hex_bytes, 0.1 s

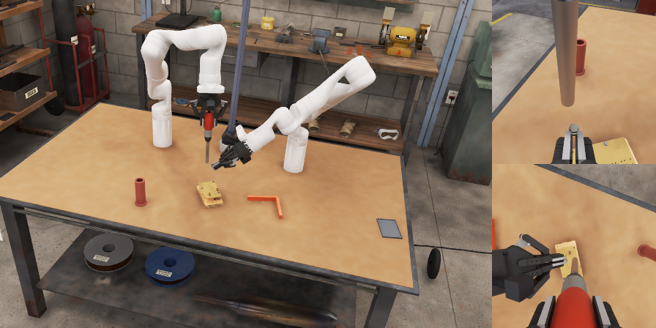R -80 739 1493, 0 100 0, -99 0 -12, 34. L -38 930 1504, -78 63 -8, -12 -2 99, 2. Camera 1125, 4 52 85, 100 -8 0

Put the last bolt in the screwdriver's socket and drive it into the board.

800801800800800800FEB80280983E8087FE81DFFF
